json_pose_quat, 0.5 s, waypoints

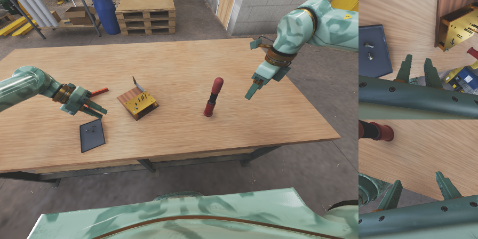R 487 -322 183, 1 0 -100, 61 -79 0, 70. L 509 307 79, -10 -58 -81, 21 -80 56, 26. Base. Camera 175 -6 508, 54 -5 -84, -9 -100 0
{"right": {"position": [0.487, -0.322, 0.183], "rotation": [0.001, 0.947, 0.321, 0.003], "gripper": 0.070}, "left": {"position": [0.509, 0.307, 0.079], "rotation": [0.301, 0.946, 0.087, -0.078], "gripper": 0.026}, "base": [0.000, 0.000, 0.000]}

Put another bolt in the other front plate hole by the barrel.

{"right": {"rotation": [0.002, 0.947, 0.321, -0.001]}, "left": {"position": [0.499, 0.369, 0.071], "rotation": [0.268, 0.819, 0.435, -0.261]}}
